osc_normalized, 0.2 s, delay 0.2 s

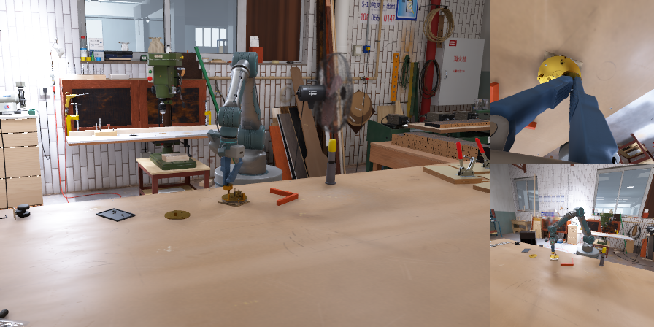R 467 -301 82, -6 -1 -100, -86 -50 5, 2. Base. Camera 2068 -943 534, -89 40 -22, 41 91 1

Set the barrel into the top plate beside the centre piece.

[0.004, -0.005, -0.036, -0.002, -0.009, 0.000, 1.00, 0.000, 0.000, 0.000]
